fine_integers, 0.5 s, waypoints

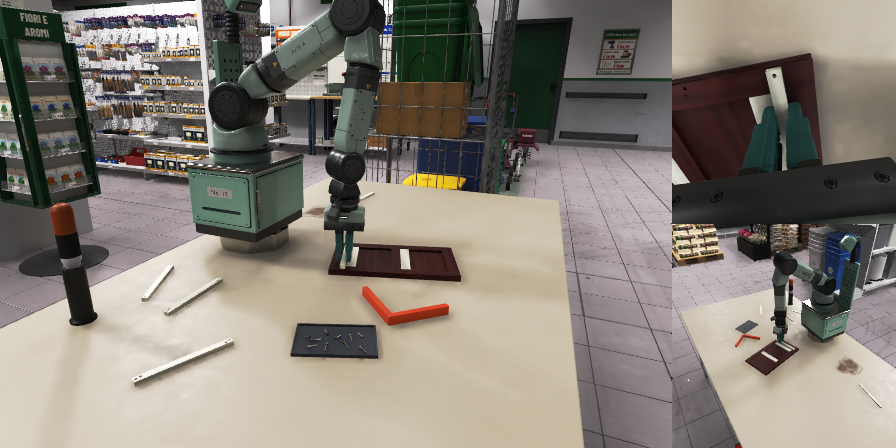R 306 -57 30, 0 0 -100, -95 -30 0, 11. Camera 701 -980 450, -39 86 -32, 91 41 0
30565,-5684,3043,-25353,18546,17,1140

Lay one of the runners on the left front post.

30616,-5683,2702,-25349,18543,10,34
